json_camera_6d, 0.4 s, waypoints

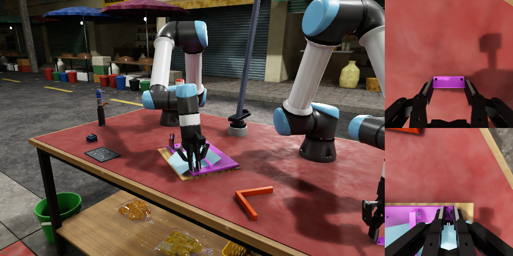R 9 137 977, 11 99 8, -92 13 -38, 16. L 493 267 663, -1 97 24, -99 -5 15, 58. Camera 482, 0 -95 -31
{"right": {"position": [0.009, 0.137, 0.977], "rotation": [0.385, 0.028, -0.923, -0.916, 0.130, -0.378], "gripper": 0.016}, "left": {"position": [0.493, 0.267, 0.663], "rotation": [-0.157, 0.230, -0.960, -0.988, -0.049, 0.149], "gripper": 0.058}}

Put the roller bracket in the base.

{"right": {"position": [0.012, 0.098, 0.966], "rotation": [0.385, 0.029, -0.923, -0.916, 0.132, -0.378], "gripper": 0.016}, "left": {"position": [0.491, 0.239, 0.659], "rotation": [-0.170, 0.227, -0.959, -0.985, -0.061, 0.161], "gripper": 0.048}}
